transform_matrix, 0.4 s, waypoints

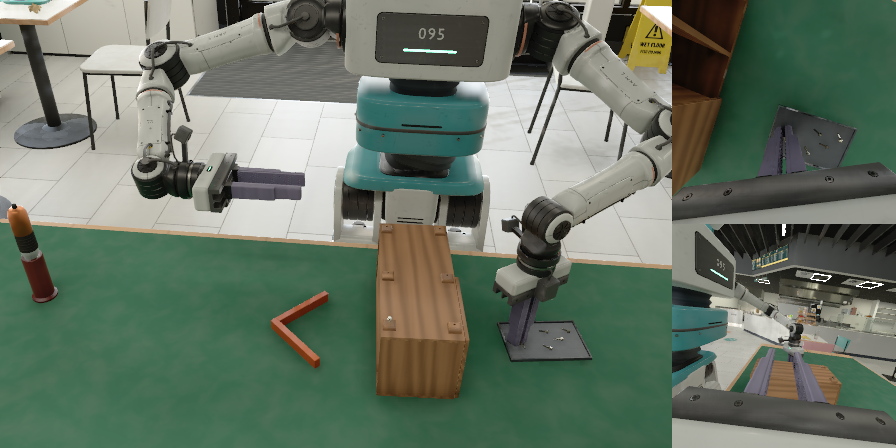R 386 -220 267, 0 100 0, 100 0 0, 34. L 452 194 15, 0 0 -100, -56 83 0, 6. Base. Camera 1275 -68 813, -82 -8 -57, -10 99 1
right matrix: 0.003 1.000 -0.003 0.386 -0.003 0.003 1.000 -0.220 1.000 -0.003 0.003 0.267; gripper: 0.034
left matrix: -0.827 -0.562 0.004 0.452 -0.562 0.827 0.002 0.194 -0.004 -0.001 -1.000 0.015; gripper: 0.006
base: 0.000 0.000 0.000

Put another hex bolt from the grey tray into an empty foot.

right matrix: 0.005 1.000 -0.004 0.386 -0.002 0.004 1.000 -0.220 1.000 -0.005 0.002 0.267
left matrix: -0.639 -0.764 -0.088 0.449 -0.718 0.634 -0.287 0.147 0.275 -0.120 -0.954 0.114; gripper: 0.000
